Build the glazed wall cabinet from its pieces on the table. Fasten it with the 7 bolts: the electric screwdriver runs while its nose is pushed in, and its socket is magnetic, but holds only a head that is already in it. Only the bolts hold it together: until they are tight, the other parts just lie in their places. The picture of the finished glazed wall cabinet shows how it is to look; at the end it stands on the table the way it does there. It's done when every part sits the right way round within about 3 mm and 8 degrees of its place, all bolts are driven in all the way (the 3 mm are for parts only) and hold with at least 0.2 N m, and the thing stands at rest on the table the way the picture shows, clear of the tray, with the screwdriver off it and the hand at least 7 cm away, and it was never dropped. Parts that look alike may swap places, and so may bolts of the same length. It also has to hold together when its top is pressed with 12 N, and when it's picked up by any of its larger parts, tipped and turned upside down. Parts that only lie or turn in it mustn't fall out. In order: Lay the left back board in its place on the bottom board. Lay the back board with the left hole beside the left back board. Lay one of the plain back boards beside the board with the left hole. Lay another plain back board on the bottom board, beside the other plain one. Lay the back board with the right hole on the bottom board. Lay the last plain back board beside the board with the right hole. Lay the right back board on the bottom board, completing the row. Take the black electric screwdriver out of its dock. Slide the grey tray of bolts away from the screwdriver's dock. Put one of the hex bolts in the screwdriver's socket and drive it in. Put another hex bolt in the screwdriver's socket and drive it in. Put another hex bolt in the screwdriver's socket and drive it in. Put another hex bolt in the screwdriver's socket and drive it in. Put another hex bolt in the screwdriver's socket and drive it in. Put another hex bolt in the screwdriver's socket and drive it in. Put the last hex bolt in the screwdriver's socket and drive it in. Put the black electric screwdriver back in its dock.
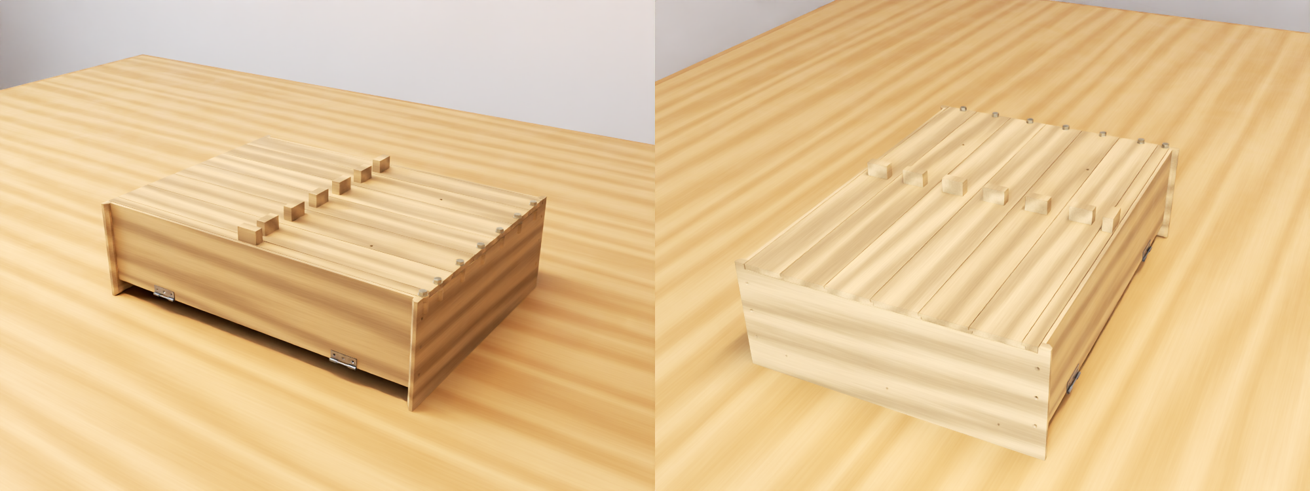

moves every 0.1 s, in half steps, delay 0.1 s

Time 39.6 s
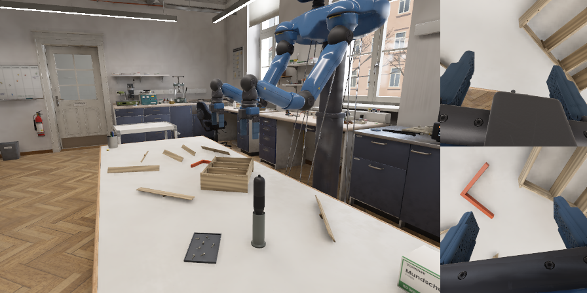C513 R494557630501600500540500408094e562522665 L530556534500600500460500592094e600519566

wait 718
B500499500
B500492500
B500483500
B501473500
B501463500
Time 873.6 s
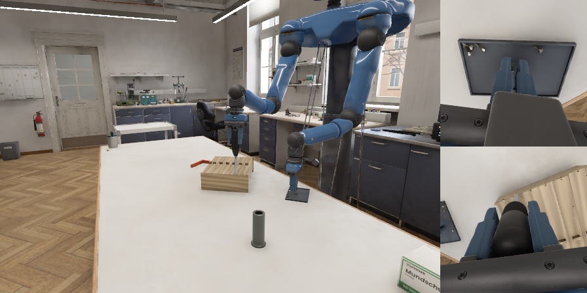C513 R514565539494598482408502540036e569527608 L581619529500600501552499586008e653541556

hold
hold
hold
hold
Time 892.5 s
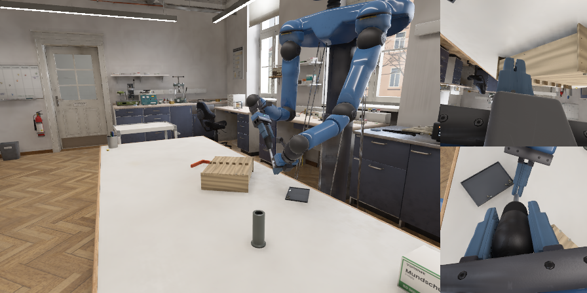C513 R557562557523571434421474445036e602543646 L561598535477571567404494472001e637532539

R500500498504532478500
R500500498504532478500
R500500498506532478500
R500502498504532478500
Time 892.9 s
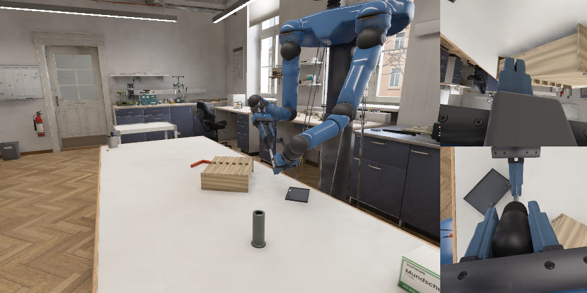C513 R556562557519570431407490465036e604543647 L561598535477571567404494472001e637532539

R500502498504532478500
R500502500504532478500
R500500500504532478500
R498502500504532478500
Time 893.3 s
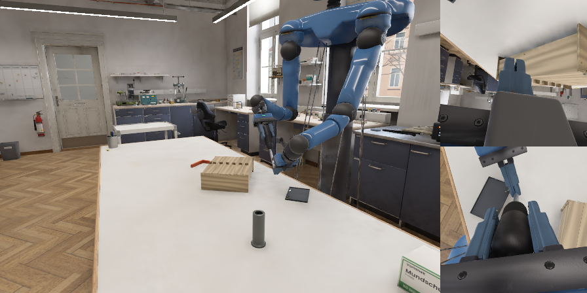C513 R556562557513570430401506488036e606543649 L561598535477571567404494472001e637532539

R498502498504532478500
R498502498504532478500
R500502500504530478500
R500502500503520486500
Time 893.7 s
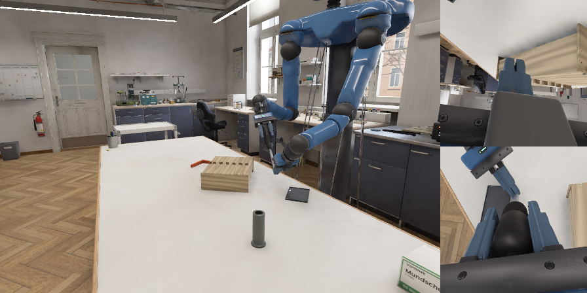C513 R555562557508571430403522512036e607543651 L561598535477571567404494472001e637532539

R502502500503508494500
hold
hold
hold
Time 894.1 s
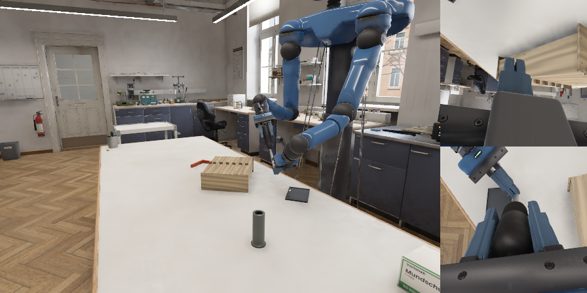C513 R555562557507571430404524516036e607543651 L561598535477571567404494473001e637532539

hold
hold
hold
hold
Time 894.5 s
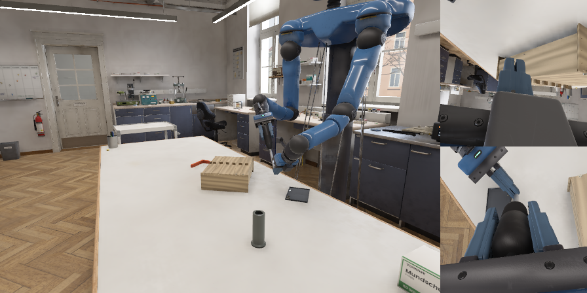C513 R555562557507571430404524516036e607543651 L561598535477571567404494473001e637532539

hold
hold
hold
hold
